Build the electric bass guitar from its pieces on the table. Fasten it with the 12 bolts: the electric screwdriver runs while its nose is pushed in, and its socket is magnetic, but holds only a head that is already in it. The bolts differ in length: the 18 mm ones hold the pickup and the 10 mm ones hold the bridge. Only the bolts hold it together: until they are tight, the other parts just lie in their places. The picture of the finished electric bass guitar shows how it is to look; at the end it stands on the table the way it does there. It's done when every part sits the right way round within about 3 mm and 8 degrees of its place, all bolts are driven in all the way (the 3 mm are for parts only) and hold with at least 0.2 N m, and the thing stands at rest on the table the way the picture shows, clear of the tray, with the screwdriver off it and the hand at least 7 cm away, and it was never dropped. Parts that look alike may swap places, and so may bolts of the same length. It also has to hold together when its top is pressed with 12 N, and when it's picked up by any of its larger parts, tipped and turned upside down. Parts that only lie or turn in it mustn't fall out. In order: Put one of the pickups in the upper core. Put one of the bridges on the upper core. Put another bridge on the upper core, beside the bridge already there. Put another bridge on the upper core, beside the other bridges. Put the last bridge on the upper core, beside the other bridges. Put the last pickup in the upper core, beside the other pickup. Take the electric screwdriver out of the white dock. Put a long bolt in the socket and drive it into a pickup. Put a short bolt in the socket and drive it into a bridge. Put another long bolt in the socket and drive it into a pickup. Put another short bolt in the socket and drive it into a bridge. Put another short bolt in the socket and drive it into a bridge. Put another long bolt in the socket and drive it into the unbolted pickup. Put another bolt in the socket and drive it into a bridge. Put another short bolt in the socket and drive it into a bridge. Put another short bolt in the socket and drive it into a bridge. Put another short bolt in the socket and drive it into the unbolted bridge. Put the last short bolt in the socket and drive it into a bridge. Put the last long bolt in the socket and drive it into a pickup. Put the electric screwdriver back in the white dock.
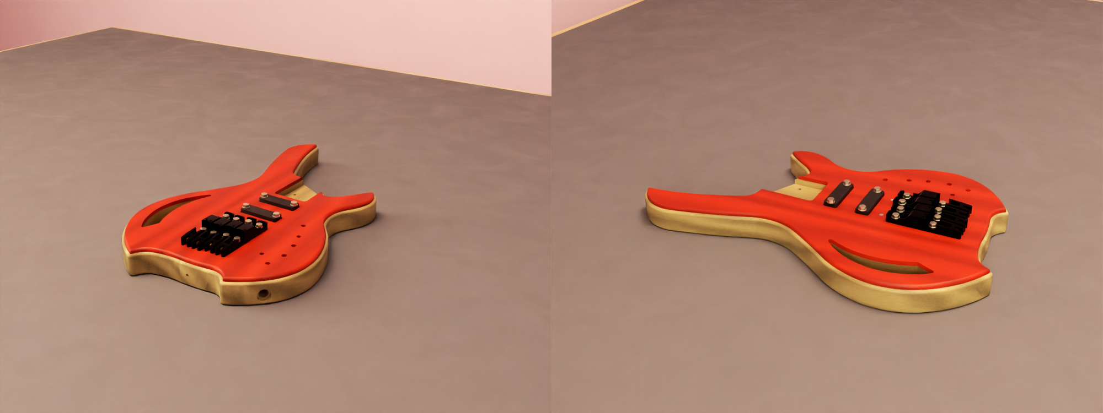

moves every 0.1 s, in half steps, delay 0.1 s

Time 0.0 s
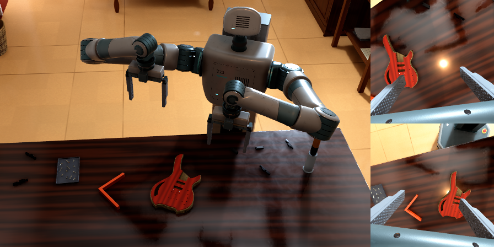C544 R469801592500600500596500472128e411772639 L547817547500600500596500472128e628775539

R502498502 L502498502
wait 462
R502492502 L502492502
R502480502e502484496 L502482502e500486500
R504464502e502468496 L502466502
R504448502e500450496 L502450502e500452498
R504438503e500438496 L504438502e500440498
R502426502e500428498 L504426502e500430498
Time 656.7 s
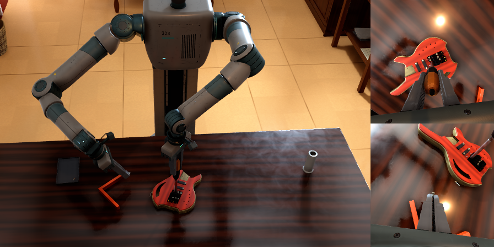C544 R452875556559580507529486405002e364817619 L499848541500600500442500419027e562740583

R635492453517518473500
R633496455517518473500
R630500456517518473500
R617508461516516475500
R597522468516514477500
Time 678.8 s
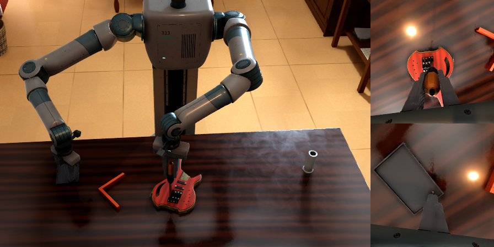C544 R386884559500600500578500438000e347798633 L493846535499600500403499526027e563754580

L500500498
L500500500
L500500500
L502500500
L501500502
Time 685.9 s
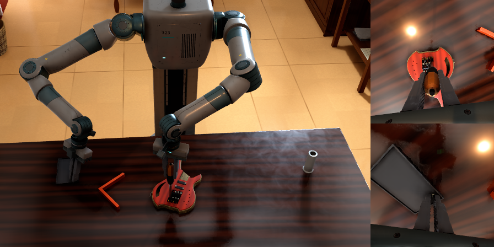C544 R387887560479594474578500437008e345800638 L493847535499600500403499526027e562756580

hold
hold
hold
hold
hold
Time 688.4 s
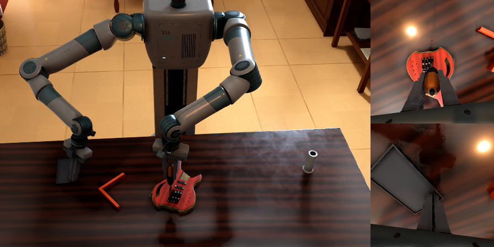C544 R387887560479594474578500437002e345800638 L493848535499600500403499526027e562756580

hold
hold
L501508502
L501506502
hold
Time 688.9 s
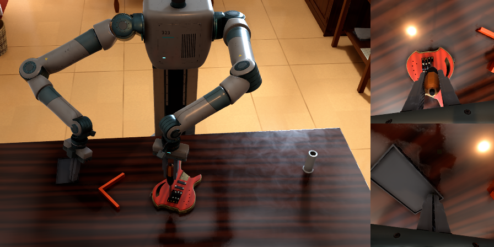C544 R387887561479594474578500437002e345800638 L493848535499600500403499526027e562756580

hold
L501504502
L501498502
L501494502
hold
L501498502
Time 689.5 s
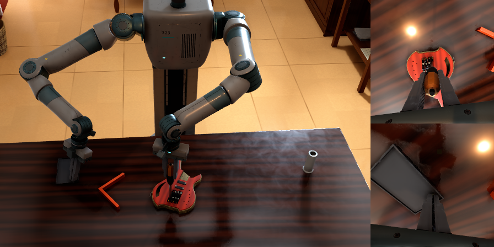C544 R387887561479594474578500437002e345800638 L493848535499600500403499526027e562756580

hold
hold
hold
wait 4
R504492501500500498500
R512474501504502493500
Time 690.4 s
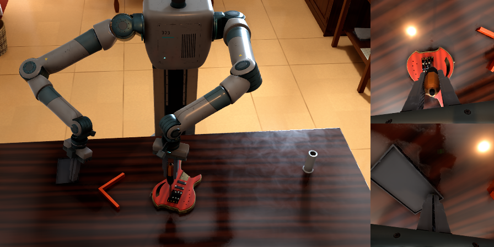C544 R387887561479594474578500437002e345800638 L493848535499600500403499526027e562756580

R531456499508504485500
R565450498514506477500
R596456495518508469500
R620464489521510464500
R631474487524510463500
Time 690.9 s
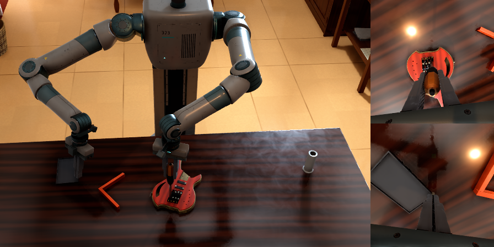C544 R398880560491598482575495434002e347800632 L493848535499600500403500526027e562756580

R638484485526510463500
R640490485526510463500
R639494487526510463500e561538431
R635494488526510463500
R633492488528510464500
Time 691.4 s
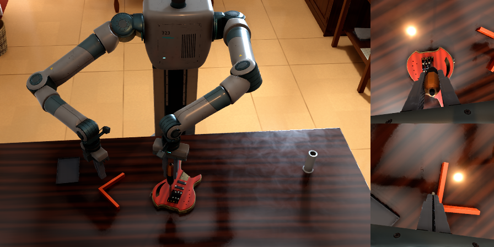C544 R426877557517599500567489427002e359808618 L493848535499600500403499526027e562756580

R633492488528510464500
R633492486529510466500
R635492488529510466500
R633490486529508466500
R633488486529508466500
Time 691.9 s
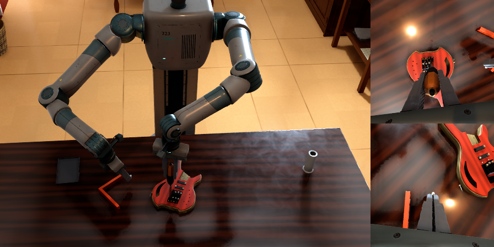C544 R454876554542589519559489420002e374816607 L493848535499600500403499526027e562756580

R635488486531508468500
R635492486531508468500
R633496486532508469500
R621504487530506470500
R601518492527506474500
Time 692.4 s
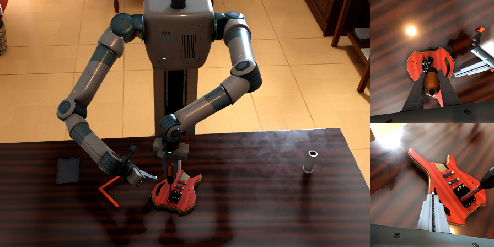C544 R482875550562570535553496415002e395825597 L493848535499600500403499526027e562756580

R573526496521504481500
R541528500
R518522502
R503516503
R500510502
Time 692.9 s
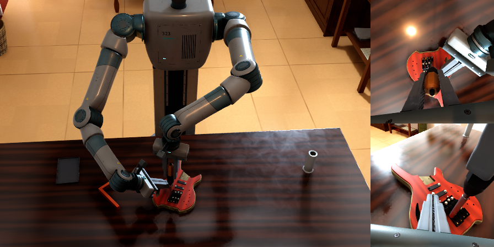C544 R493880549570559541551500414002e406829596 L493848535499600500403499526027e562756580

R500506502
hold
hold
hold
hold
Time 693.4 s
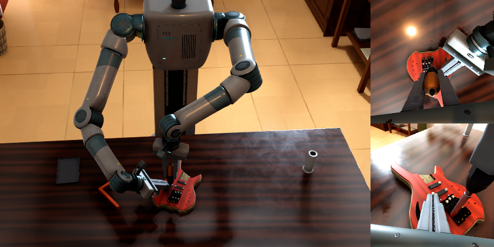C544 R493880549570558541551500414002e406829596 L493848535499600500403499526027e562756580

hold
hold
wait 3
L501486502501500502500e498492500
L501466502501500504500
L497450505504500516500
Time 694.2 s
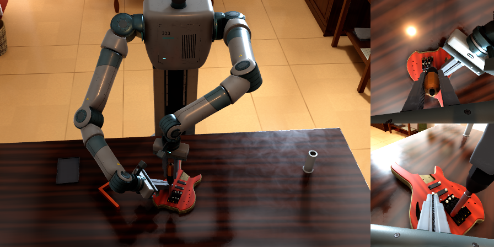C544 R493880549570558541551500414002e406829596 L493847535499600500403499526027e563754580

L493444511508500527500
R496490501501502504500 L496460509507500529500
R488476499502502509500 L499476506
R469462499506502518500
R450456502510502527500
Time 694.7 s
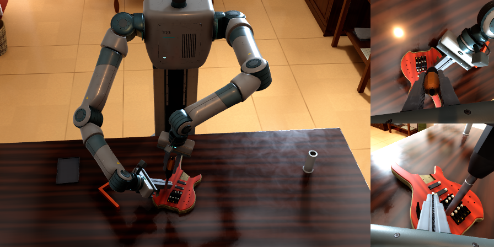C544 R491878549568561541550503413002e404826595 L492839536484599504405484526027e571754581

R432458508514502536500 L498488508502500509500
R427460511515504541500 L494478515505500522500
R423462512514506543500 L495470521508498535500
R423466512514506543500 L495466528511500540500
R419468511512506542500 L494468532510500542500
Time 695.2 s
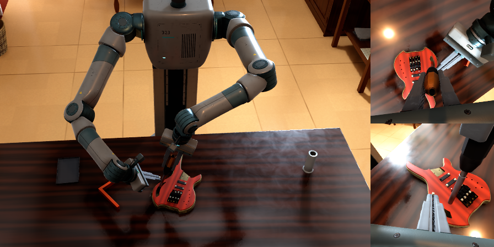C544 R476870550551573545543525413002e397816592 L491836538469595508408468524027e581756582

R421472509510506542500 L491470535511500540500
R428474509507506537500 L489476534511500540500
R442478510507506531500 L488480530510500535500
R461484509505504522500 L487490526509500531500
L487498519506500524500
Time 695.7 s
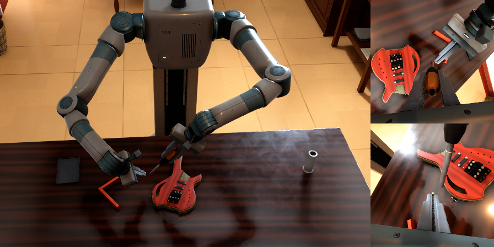C544 R462865552534581548530539413002e392808590 L488831544445583514420444521027e594766586

L486506513
L487508509
L490508508
L494506507500500502500
L497504505
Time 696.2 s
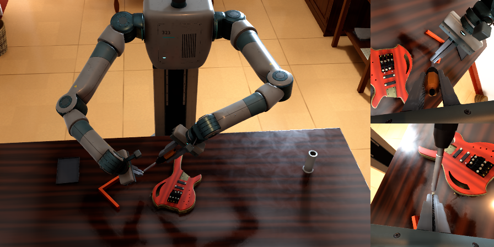C544 R461865552532581549530540413002e392808590 L486833546440579515424439520027e595770586

R501496502
L500498502
hold
hold
hold
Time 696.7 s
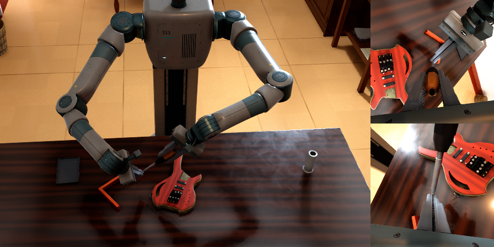C544 R461865552532581549530540413002e392808590 L485834546440579515424438520027e595771586

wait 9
L501498502
L500500502
L498502500
L498502501
L498502501
L499502504
L499500504
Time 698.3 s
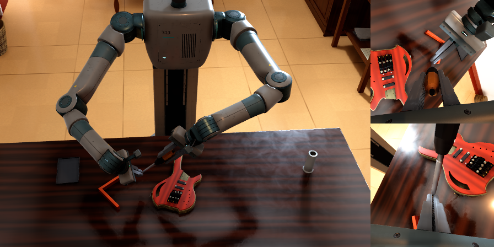C544 R461865552532581549530540413002e392808590 L485835546440579515424438520027e594772586

hold
hold
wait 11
L500498502506492500500
L499498504515480498500
L499498504526464494500
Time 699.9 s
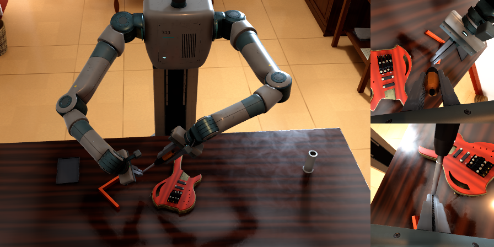C544 R461865552532581549530540413002e392808590 L485835546440579515423438518027e594771586

L499498504537452491500
L499498504544442490500
L500498502546438489500
L499498504548436489500
L500498502548436487500
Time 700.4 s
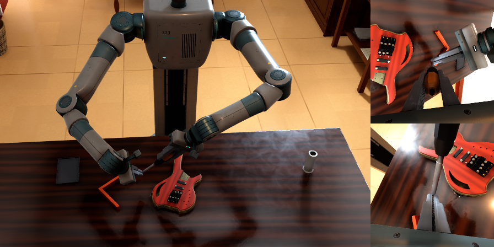C544 R461865552532581549530540413002e392808590 L485835546440579515421445472027e593767585

L501498502548436489500
L501496502548436489500
L501496504548436489500e488472497
L501496504548436489500
L501496504535454490500
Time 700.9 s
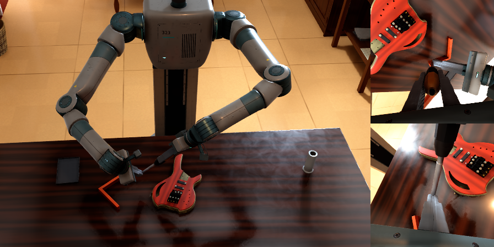C544 R461865552532581549530540413000e392808590 L485836546440578515443471423027e592761585

L500496502515480498500
L500498502498502501500
L501500502491512504500
L501498502
hold
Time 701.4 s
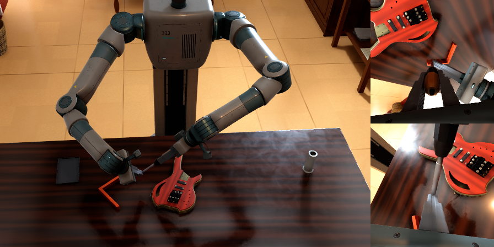C544 R461865552532581549530540413000e392808590 L485836546440579515451478416027e591760585

hold
R501498502
L500498502
hold
hold
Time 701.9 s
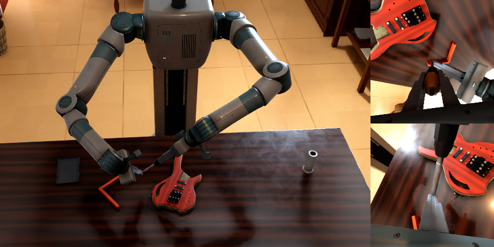C544 R461865552532581549530540413000e392808590 L485836546440579515449478417027e591760585

hold
hold
hold
hold
hold
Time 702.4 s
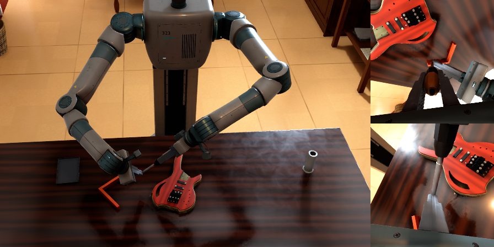C544 R461865552532581549530540413000e392808590 L485836546440579515449478417027e591760585

L501498502500500502500
hold
hold
hold
hold
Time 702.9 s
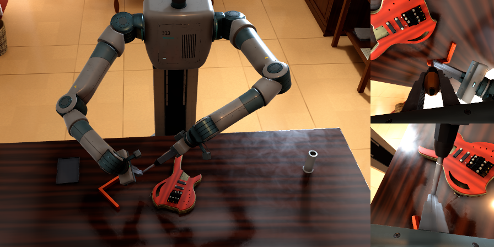C544 R461865552532581549530540413000e392808590 L485836546440578515449478417027e591760585

hold
L500494502
hold
hold
hold
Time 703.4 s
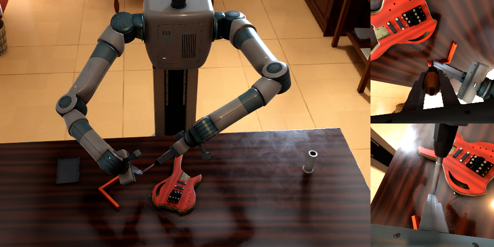C544 R461865552532581549530540413000e392808590 L485836546441579516449478417027e591760585

hold
hold
hold
hold
hold
hold
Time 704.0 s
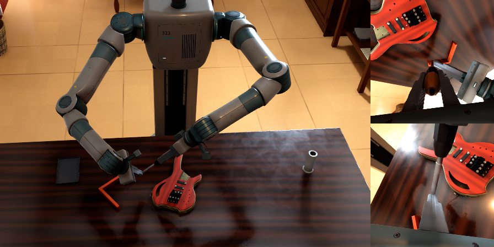C544 R461865552532581549530540413000e392808590 L485836546441579516449478417027e591760585

hold
hold
hold
hold
hold
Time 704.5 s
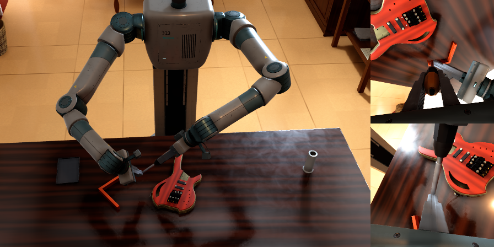C544 R461865552532581549530540413000e392808590 L485836546441579516449478417027e591760585

hold
hold
hold
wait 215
R503500505500500500514
R503500505500500500509
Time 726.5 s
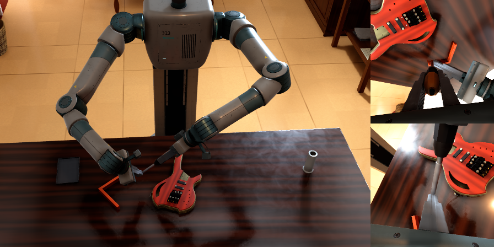C544 R461865552532581549530540413000e392808590 L485836546441579516449478417027e591760585

hold
hold
hold
R493488496 L508490502499500498500
R483476485 L519478499498500493500
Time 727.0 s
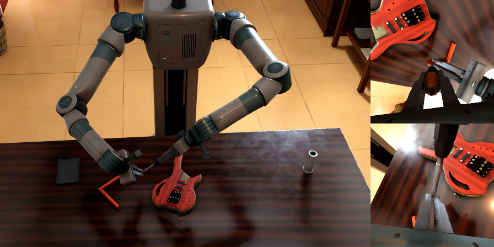C544 R461865552532581549530540413008e392808590 L484836546440578515450477417027e592760585

R467460473 L528472497496500484500
R457448465e497452481 L532474494495500472500
R453446464e495442480 L531486493491500463500
R459450467e495438480 L531502491488500456500
R470462478 L527514492488500456500
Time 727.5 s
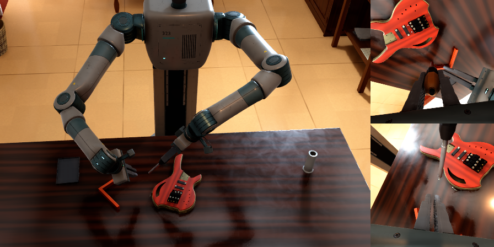C544 R454857545532581549530540413008e390799587 L490832544454588512446483417027e586747585

R484478490 L527522492489502454500
L524524494489500454500
R500496502 L522526495487500453500
L517524498488500458500
L513520499488500464500
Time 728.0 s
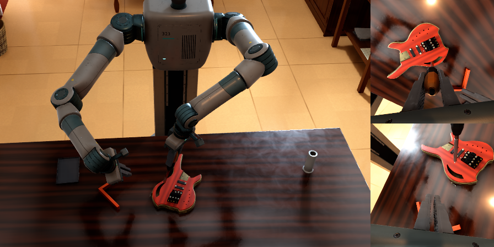C544 R451853543532581549530540413008e390796586 L495838543485599504442495419027e568737585

L510518500492500473500
L508520500
L506518501
L503514503
L501506504
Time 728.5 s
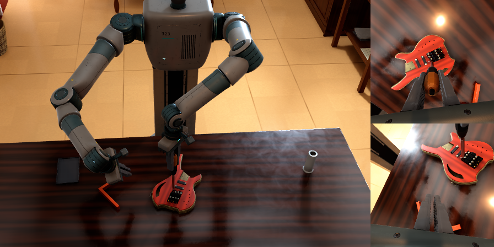C544 R451853543532581549530540413008e390796586 L496843542500600500442500419027e560737584

L501502504
hold
L501498502
hold
hold
hold
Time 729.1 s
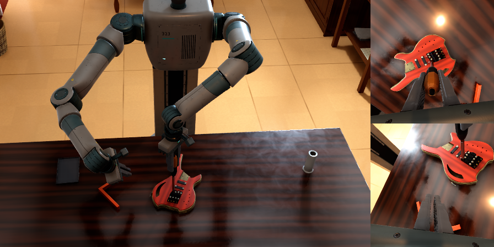C544 R451853543532581549530540413008e390796586 L496844542500600500442500419027e560737584

hold
hold
hold
hold
hold
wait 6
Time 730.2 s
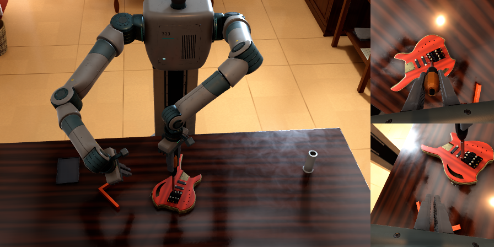C544 R451853543532581549530540413008e390796586 L496844542500600500442500419027e560737584

L501498502
L500502502
L500504502
L500506502
L501506502
L501504502
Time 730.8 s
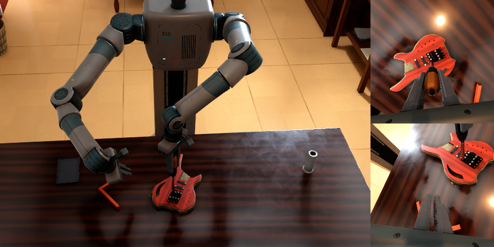C544 R451853543532581549530540413008e390796586 L496845542500600500442500419027e559738584

hold
hold
L501498502
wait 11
R507500504499502498500
R525508508496504493500 L501498502
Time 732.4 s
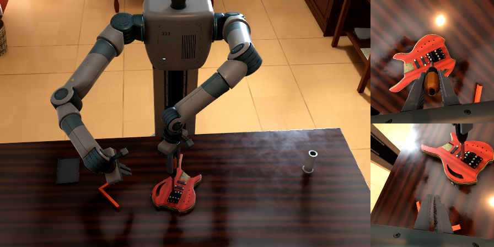C544 R451853543532581549530540413008e390796586 L495846542500600500442500419027e559739584

R548518516491508485500
R574530525487514476500 L502498500
R593538531485518469500 L500498498
R605540534482522467500 L500500498
R611542536480522464500 L500500500
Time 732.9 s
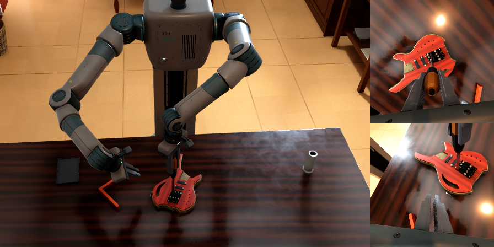C544 R463859547546579540527530409008e385805593 L496846542500600500442500419027e559739584

R611544534481522462500 L502500500
R611546534481522462500 L501500502
R611552534481522462500
R605554532480524464500
R588558528481522468500
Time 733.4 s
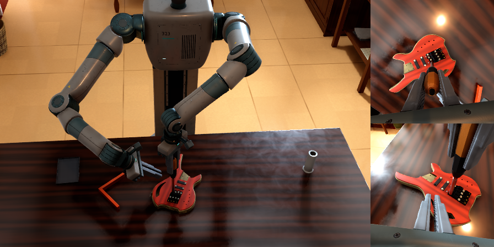C544 R486869554570568520518511402008e381821604 L495846542501600500442501419027e559740584

R565554522484518473500 L502500500
R536546513
R516534508
R506520501
R501514502
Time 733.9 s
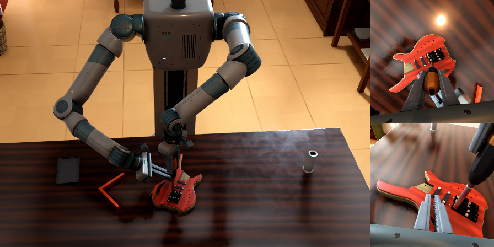C544 R496879557580559508510501400008e382831611 L495846542501600500442501419027e559740583

hold
R500504502
hold
hold
hold
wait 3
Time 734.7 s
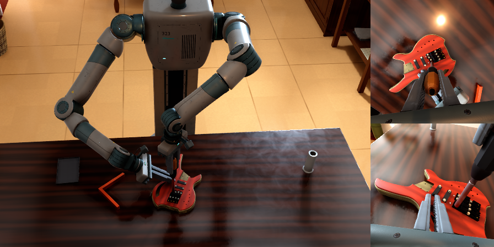C544 R496880557581558508509500400008e382831612 L495846542500600500442501419027e559740583

hold
hold
hold
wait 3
L501500502
L503498505
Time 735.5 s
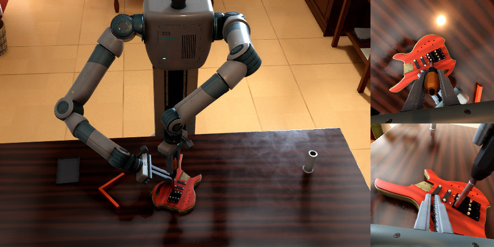C544 R496880557581558508509500400008e382831612 L495846542500600500442501419027e559740583

L502498507
hold
L501498502
L500498500
L500498500
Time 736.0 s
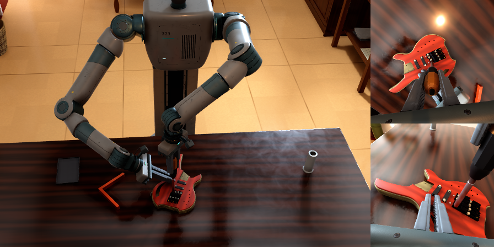C544 R496880557581558508509500400008e382831612 L496846542500600500442500419027e559740584

L504498501
L503498505
L500496506
L500496502
L500496498
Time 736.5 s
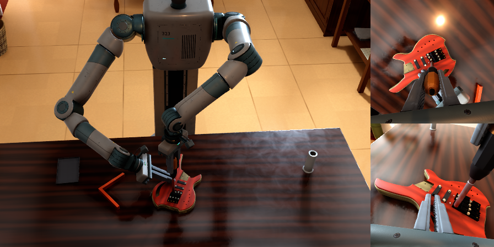C544 R496880557581558508509500400008e382831612 L496846542500600500442500419027e559739584

L502498499
L503498503
hold
hold
hold
